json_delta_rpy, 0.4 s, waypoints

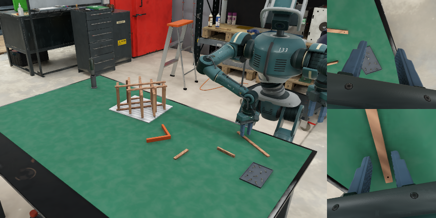R 357 23 29, 0 1 -100, 89 -45 0, 32. L 438 340 273, 0 0 -100, 55 83 0, 46. Base. Camera 1643 535 821, -69 -58 -44, -65 76 1

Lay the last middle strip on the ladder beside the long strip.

{"right": {"position": {"x": -2.1, "y": -8.3, "z": 1.0}, "rotation": {"roll": -0.2, "pitch": 0.2, "yaw": 0.0}}, "left": {"position": {"x": -0.1, "y": 0.0, "z": 0.0}, "rotation": {"roll": 0.0, "pitch": -0.1, "yaw": 0.5}}, "base": {"forward": 0.0, "left": -0.3, "turn_left": 0.0}}
